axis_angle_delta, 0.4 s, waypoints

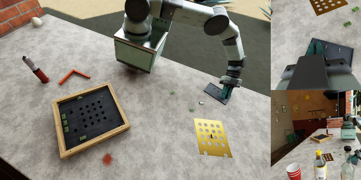R 2 599 22, 77 13 -62, 17 -99 -1, 11. Camera 604 231 644, -51 -19 -84, -44 89 6

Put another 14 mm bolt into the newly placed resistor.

position: 0.1 0.0 -0.5
